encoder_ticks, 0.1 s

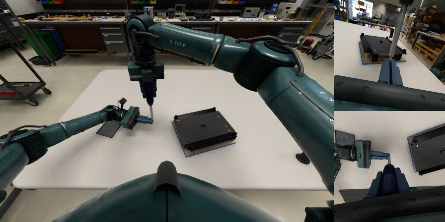R joints 98 -1 -84 67 -85 98 59, 481 68 1009, -1 1 -100, 17 -99 -1, 29. L joints 56 36 -82 63 -16 72 -113, 481 79 848, -17 -98 -7, -98 17 0, 2. Torso joints 357. Base. Head 0 45. Camera 111 0 1287, 71 0 -71, 0 -100 0
3157,2033,1088,2806,1084,3160,2721,29,2682,2462,1119,2762,1867,2862,762,2,357,0,0,2048,2048,2560

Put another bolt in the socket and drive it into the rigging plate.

3155,2032,1086,2801,1082,3158,2716,0,2682,2462,1119,2763,1867,2862,762,5,357,0,0,2048,2049,2560
